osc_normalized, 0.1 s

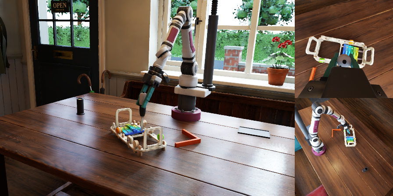R 416 -64 164, 41 -21 -89, -45 -89 0, 35. Camera 1375 488 471, -85 -46 -24, -49 87 3

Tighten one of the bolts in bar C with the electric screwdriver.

[0.000, 0.000, 0.008, 0.000, 0.000, 0.000, 0.98]
